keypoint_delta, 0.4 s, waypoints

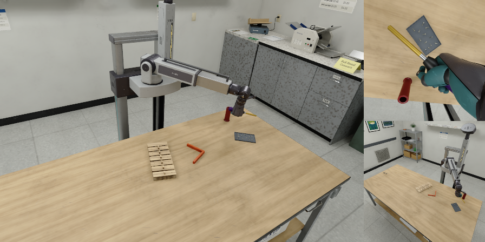R 452 903 1536, -9 58 81, 2 81 -58, 0, tips 35 65 102, 19 31 75, 5 29 74, -9 26 68, -20 27 68. Base. Camera 1815, 4 55 84, 100 -6 0

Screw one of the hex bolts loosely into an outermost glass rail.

R477576471543447525534451534t499503498i501498489m500500500r500500493l503500483
